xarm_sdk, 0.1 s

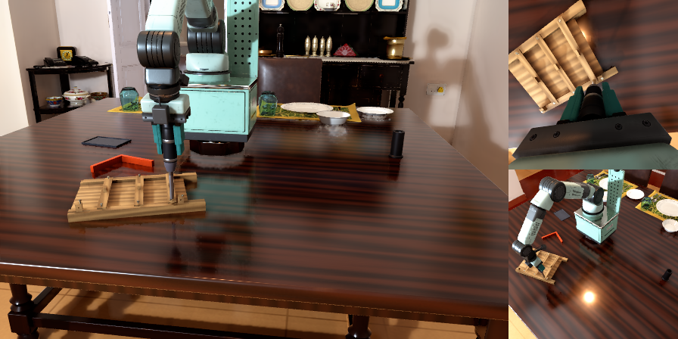R 537 9 156, -19 -1 -98, -2 100 0, 34. Camera 1436 313 429, -94 -12 -33, -13 99 1
arm.set_servo_cartesian([537.4, 8.7, 155.8, -179.8, -11.2, -179.2])
arm.set_gripper_position(303)

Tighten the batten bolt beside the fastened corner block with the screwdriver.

arm.set_servo_cartesian([536.2, 10.1, 152.8, -180.6, -11.5, -179.0])
arm.set_gripper_position(218)
